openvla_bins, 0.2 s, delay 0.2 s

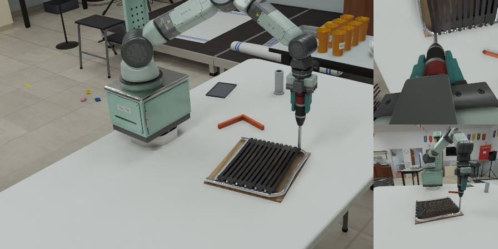R 395 -58 1778, 8 88 47, -87 -17 46, 37. Camera 1006, -8 -88 -47

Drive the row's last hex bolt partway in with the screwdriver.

128 131 129 128 128 128 1
